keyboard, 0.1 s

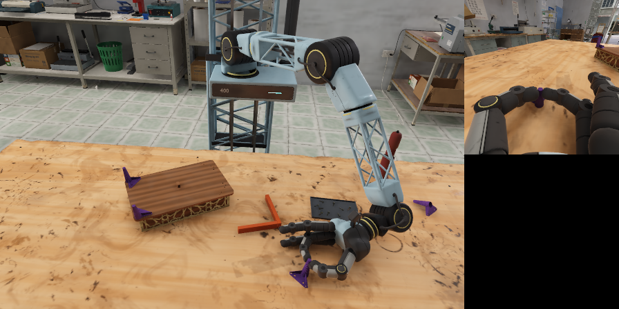R 202 659 498, -89 17 -43, -43 3 90, 4, tips 0 -17 158, 30 96 176, 0 10 161, -30 97 175. Camera 702, 1 56 83, 100 -2 0

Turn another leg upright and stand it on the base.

> z2
